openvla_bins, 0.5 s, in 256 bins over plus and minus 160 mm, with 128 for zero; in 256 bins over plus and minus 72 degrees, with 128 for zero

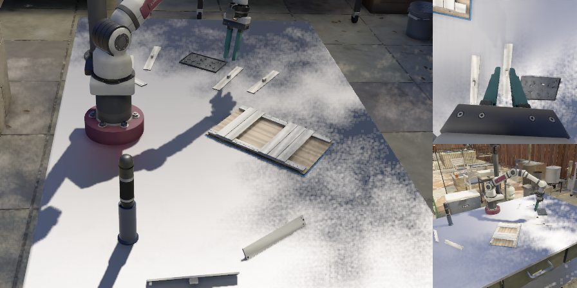R 47 -296 1922, -17 90 39, -88 -32 35, 20. Camera 925, 7 -83 -56

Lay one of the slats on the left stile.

127 151 163 129 127 126 64
